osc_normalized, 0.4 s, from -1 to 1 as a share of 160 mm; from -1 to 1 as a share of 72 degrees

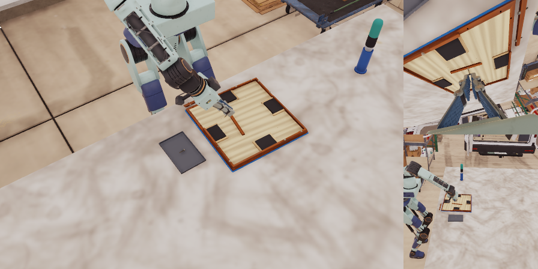R 484 -52 80, 13 58 -81, -97 23 1, 6. Base. Camera 1214 -636 1099, -53 34 -78, 56 83 -1

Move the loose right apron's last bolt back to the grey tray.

[0.084, -0.372, -0.003, -0.165, 0.032, 0.061, 1.00, 0.000, 0.000, 0.000]
